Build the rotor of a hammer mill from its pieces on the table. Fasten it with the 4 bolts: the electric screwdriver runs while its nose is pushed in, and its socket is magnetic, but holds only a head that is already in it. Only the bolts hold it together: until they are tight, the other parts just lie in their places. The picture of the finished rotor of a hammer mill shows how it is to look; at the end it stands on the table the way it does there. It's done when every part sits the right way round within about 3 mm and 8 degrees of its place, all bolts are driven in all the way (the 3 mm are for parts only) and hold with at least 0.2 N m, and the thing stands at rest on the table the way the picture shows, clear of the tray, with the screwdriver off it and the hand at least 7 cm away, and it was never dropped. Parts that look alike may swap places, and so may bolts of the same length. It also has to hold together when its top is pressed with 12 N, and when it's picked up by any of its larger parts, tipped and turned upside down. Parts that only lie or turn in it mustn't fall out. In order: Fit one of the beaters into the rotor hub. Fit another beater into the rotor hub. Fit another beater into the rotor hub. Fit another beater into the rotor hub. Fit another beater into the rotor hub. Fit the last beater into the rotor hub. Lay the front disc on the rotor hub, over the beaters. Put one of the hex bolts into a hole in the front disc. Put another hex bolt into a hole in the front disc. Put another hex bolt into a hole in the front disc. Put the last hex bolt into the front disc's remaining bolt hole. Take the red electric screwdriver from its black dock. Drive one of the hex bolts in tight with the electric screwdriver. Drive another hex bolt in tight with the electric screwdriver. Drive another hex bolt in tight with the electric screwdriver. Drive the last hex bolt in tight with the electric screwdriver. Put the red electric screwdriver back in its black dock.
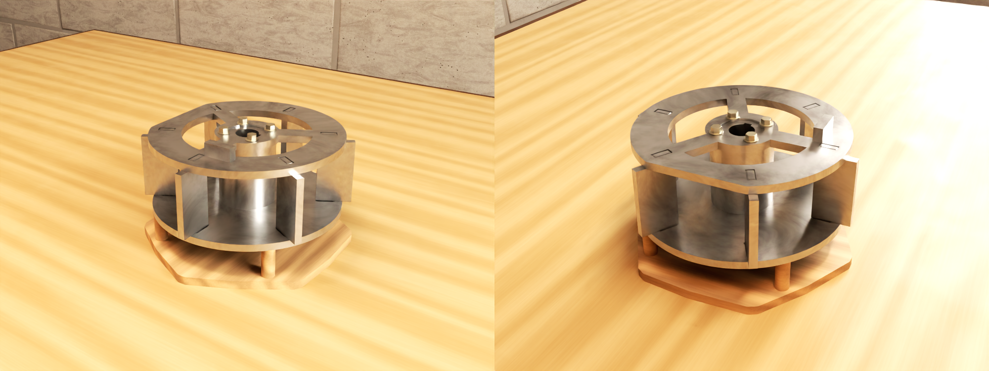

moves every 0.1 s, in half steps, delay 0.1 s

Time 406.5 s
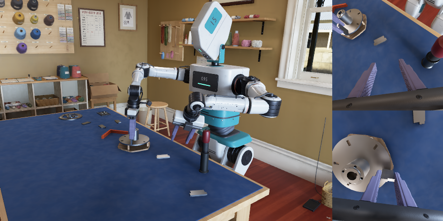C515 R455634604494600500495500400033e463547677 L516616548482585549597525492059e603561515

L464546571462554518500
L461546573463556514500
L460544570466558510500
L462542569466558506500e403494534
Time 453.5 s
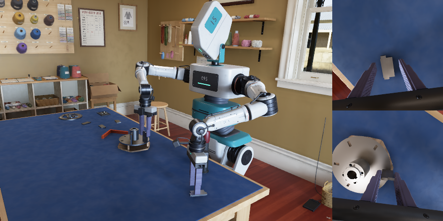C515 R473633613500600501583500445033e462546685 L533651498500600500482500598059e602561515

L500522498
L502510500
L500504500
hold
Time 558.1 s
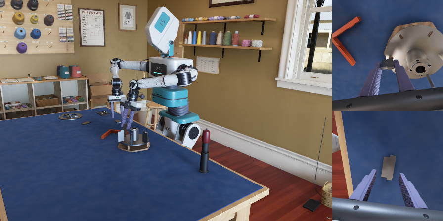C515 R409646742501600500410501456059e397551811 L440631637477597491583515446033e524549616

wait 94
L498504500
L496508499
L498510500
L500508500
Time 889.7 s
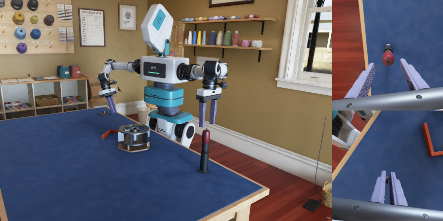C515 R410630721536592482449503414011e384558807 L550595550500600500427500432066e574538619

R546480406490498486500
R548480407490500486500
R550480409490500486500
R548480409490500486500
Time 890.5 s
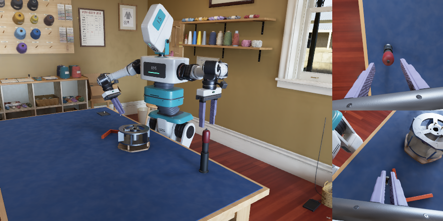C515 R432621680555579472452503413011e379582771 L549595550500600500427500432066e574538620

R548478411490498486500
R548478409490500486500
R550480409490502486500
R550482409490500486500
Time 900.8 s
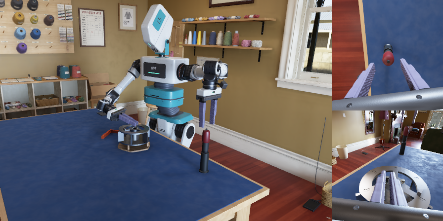C515 R459621629586526455453505412011e404605734 L549595550500600500427500432066e574538619

R498500502495500493500
R498500502497500495500
R498502500
R498502500
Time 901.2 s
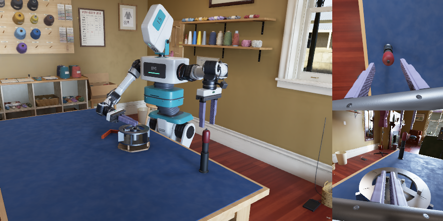C515 R459622629587521455453505412011e405606735 L550595550500600500427500432066e574538619

hold
hold
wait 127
R498502500
R498504500
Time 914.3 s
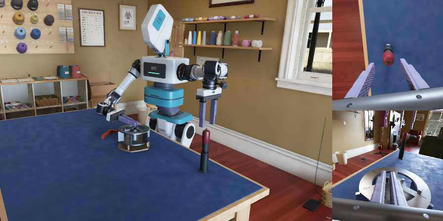C515 R459622629587521455453505412011e405606734 L550595550500600500427500432066e574538619

R498506500
R498508500
R498506500500500500514
R498504500500500500506
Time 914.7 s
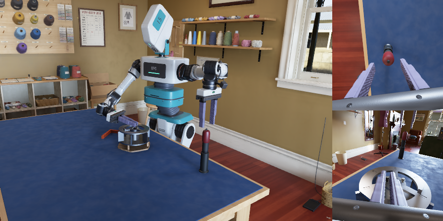C515 R458623629587521455453505412011e406607734 L550595550500600500427500432066e574538619

hold
hold
hold
hold
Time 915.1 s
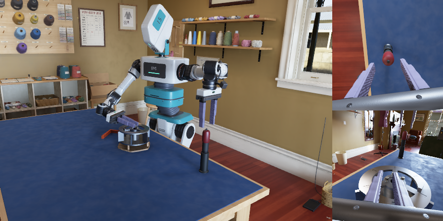C515 R458623629587521455453505412018e406607734 L549595550500600500427500432066e574539619

hold
hold
R500496502
R500490502
R497480506504500499500
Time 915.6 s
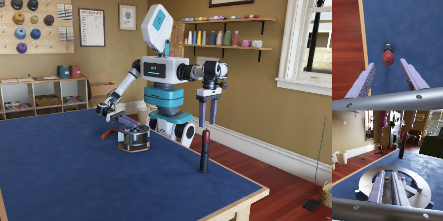C515 R458623629587521455453505412017e406606735 L549595550500600500427500432066e574538619

R489470514508500499500
R481468529519504497500
R474474546534508494500
R465480563548512490500
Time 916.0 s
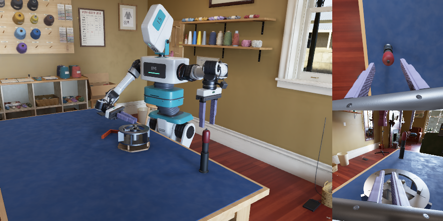C515 R455616634586525455451516414017e398603740 L549595550500600500427500432066e574539619

R458486578559516488500
R455490586565520487500
R457492586569522485500
R457492586569524487500
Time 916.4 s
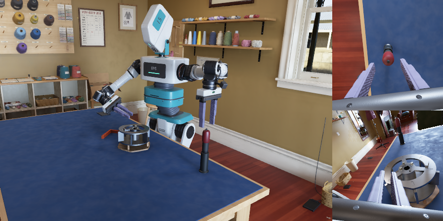C515 R446613651582538458443555439017e387595756 L549595550500600500427500432066e574539619

R457492586567528489500
R457494588565530489500
R456496590565532489500
R454500590564534491500
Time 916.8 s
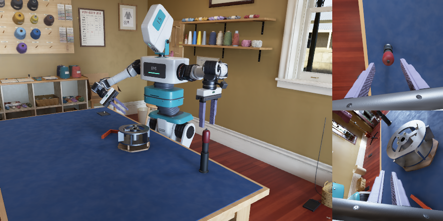C515 R436612670577552462440579487017e379584772 L549595550500600500427500432066e574539619

R452506589562536492500
R450510589562538492500
R451514587560540494500
R453514585558544496500
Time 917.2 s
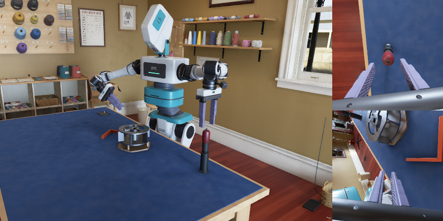C515 R425614690570564468449576542017e378572788 L549595550500600500427500432066e574539619

R457512586557546498500
R457510586557546498500
R455510586555548499500
R453512587553550501500
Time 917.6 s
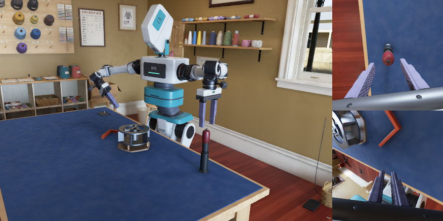C515 R416616707562574474470553580017e380563799 L549595550500600500427500432066e574539619

R454514590550552502500
R454514590548554502500
R454516590548554504500
R453518587546556506500
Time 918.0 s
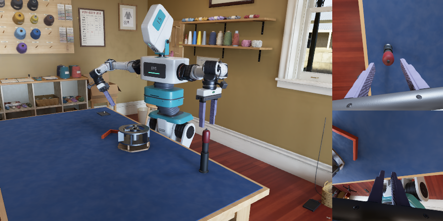C515 R405619729550585482513513598017e388549814 L549595550500600500427500432066e574539619

R453518587543558507500
R453518587541558509500
R452522589539560511500
R452526589538562513500e534462524
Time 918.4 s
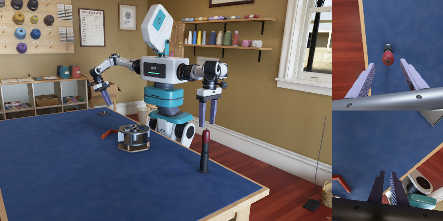C515 R394623748539592490555485582017e397538822 L549595550500600500427500432066e574539619

R454528590536562514500
R456530590534562516500
R454530590531562518500
R453530587527564519500
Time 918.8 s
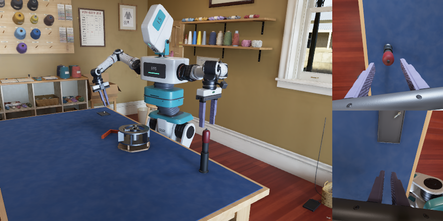C515 R384630769526597500588476541017e403530825 L549595550500600500427500432066e574539619

R453530587527564519500e519478505
R458532582523560518500
R462536571519552519500
R471540554514540515500
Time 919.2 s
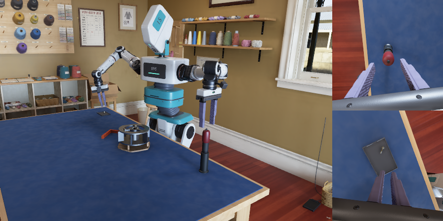C515 R375636785516598507599484497017e406527826 L550595550500600500427500432066e574539619

R482544533509524510500
R491540517503512505500
R497528506502504502500
R500514500
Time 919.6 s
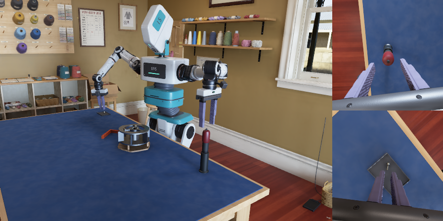C515 R370646794510599511596493475017e403528824 L549595550500600500427500432066e574539619

R500504500
hold
R500500500
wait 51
R501500506
R502502514
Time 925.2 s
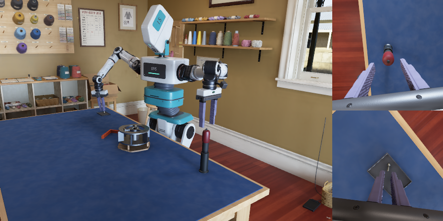C515 R370647794510599512597493475017e403529824 L549595550500600500427500432066e574539619

R506502525500498500500
R510504534
R509508530500498500500
R506512521500498500500
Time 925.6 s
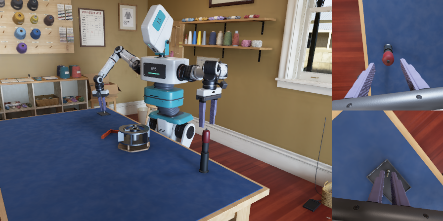C515 R372648800510599512597493476017e405526825 L549595550500600500427500432066e574539619

R502514511
R499514504
R500514500
R500510498
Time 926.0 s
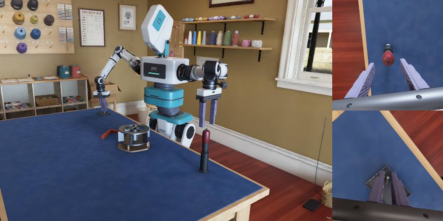C515 R372651802510599512597493477017e404527824 L549595550500600500427500432066e574539619

R500506498
R500502500
hold
R500500500500500500483
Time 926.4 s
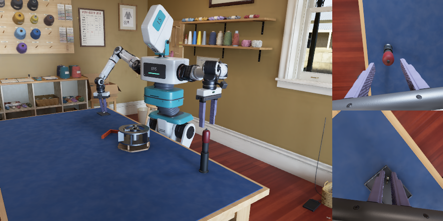C515 R372652802510599512597493477017e403528824 L549595550500600500427500432066e574539619

R500500500
hold
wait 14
R500498500
R500490500
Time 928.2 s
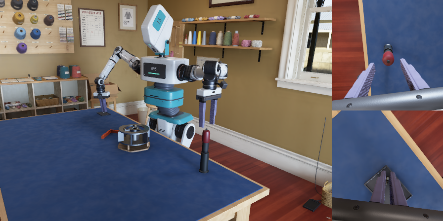C515 R372652802510599512597493477011e403528824 L549595550500600500427500432066e574539619

R501480496500498500500
R506468489498492498500e517488509
R512462476495482495500
R522464455490468490500
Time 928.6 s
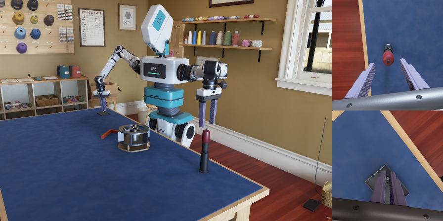C515 R373646800510599511598492481011e407525826 L549595550500600500427500432066e574539619

R532470432486454485500
R539478415483444483500
R543484404479436482500
R545484402477434482500
